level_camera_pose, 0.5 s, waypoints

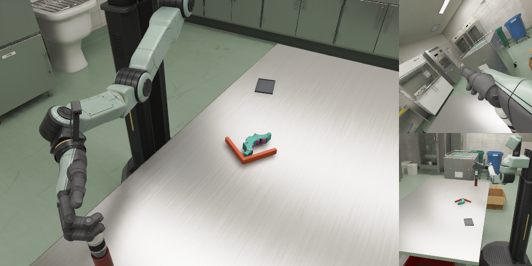R -164 508 408, 89 27 -36, -38 3 -92, 0, tips 80 114 96, 30 97 126, 6 102 133, -17 94 127. Base. Camera 1542, -1 63 78, 100 1 0
R459627352589527464462503408000t500500500i500500500m500500500r500500500 B500500500

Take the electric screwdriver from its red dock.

R441645345577499436436500423000t499500500
